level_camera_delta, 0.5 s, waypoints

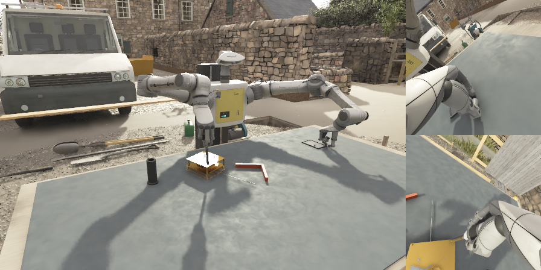R 11 366 950, -7 98 16, 24 17 -95, 19, tips 15 28 133, 27 64 135, 7 63 135, -12 46 61. L 710 543 1333, 0 100 0, 37 0 -93, 1, tips 18 -38 122, 19 -63 124, 7 -47 80, -11 -43 71. Base. Camera 549, 0 33 94, 100 1 0

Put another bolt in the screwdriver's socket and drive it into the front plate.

R500500500500500500485t491526491i496484493m499492496r501500499 L499500499500500500501t500499500i499500501m500500500r500500500 B500500500
